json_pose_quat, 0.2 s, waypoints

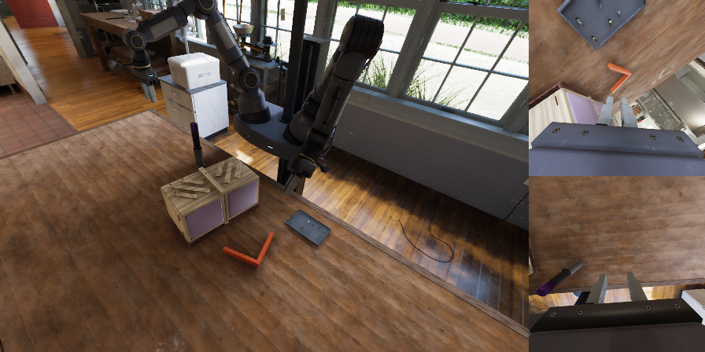R 452 -400 291, 0 0 -100, 0 -100 0, 36. L 388 305 153, 76 1 -64, 44 72 54, 13. Base. Camera 900 605 725, -59 -47 -65, -65 76 5
{"right": {"position": [0.452, -0.400, 0.291], "rotation": [0.002, -1.000, -0.001, 0.001], "gripper": 0.036}, "left": {"position": [0.388, 0.305, 0.153], "rotation": [0.389, 0.337, 0.842, 0.163], "gripper": 0.013}, "base": [0.000, 0.000, 0.000]}

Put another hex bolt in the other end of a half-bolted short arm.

{"right": {"position": [0.452, -0.399, 0.291]}, "left": {"position": [0.368, 0.335, 0.115], "rotation": [0.436, 0.216, 0.867, 0.108]}}
